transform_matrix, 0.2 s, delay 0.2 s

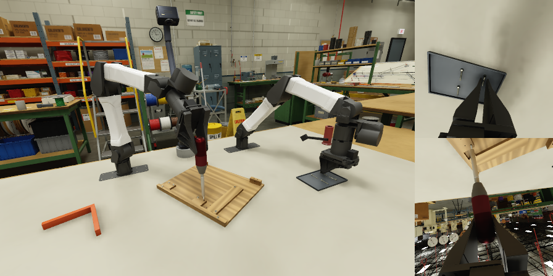R 409 -60 952, 81 20 -55, -25 97 0, 35. L 450 423 780, 0 0 -100, -9 100 0, 10. Camera 891 -222 1161, -88 34 -33, 38 93 -5
right matrix: -0.535 -0.246 0.808 0.409 -0.137 0.969 0.204 -0.060 -0.834 -0.001 -0.552 0.952; gripper: 0.035
left matrix: -0.996 -0.090 -0.005 0.450 -0.090 0.996 0.004 0.423 0.005 0.005 -1.000 0.780; gripper: 0.010

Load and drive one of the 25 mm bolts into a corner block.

right matrix: -0.532 -0.246 0.810 0.409 -0.135 0.969 0.206 -0.060 -0.836 0.000 -0.549 0.949; gripper: 0.025
left matrix: -0.996 -0.090 -0.005 0.450 -0.090 0.996 0.004 0.423 0.005 0.005 -1.000 0.778; gripper: 0.011
